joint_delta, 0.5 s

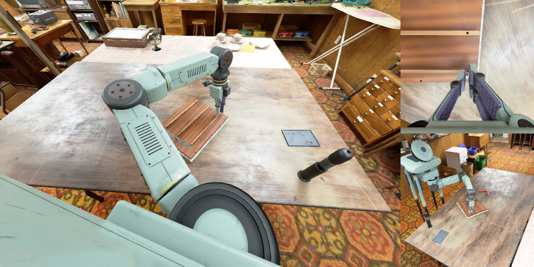R joints -61 100 89 95 74 88 -105, 737 95 822, -4 -10 -99, 94 -33 0, 6. Torso joints 578. Base. Head 19 53. Camera 226 24 1299, 56 19 -80, 32 -95 0

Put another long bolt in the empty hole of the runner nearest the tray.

R490487498500499487511495
